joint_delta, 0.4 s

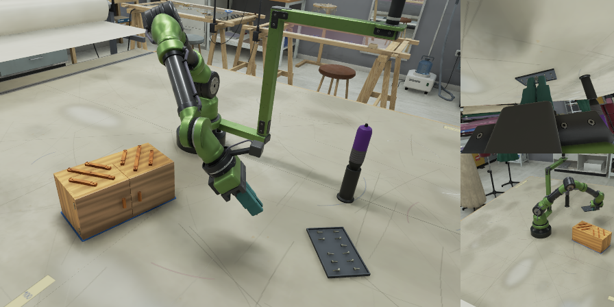R joints -6 42 39 94 2 56 70, 319 369 862, -30 53 -79, -87 -49 -1, 6. Camera 879 607 1348, -75 -42 -51, -52 85 6

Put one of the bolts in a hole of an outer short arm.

R504402424518428559546494
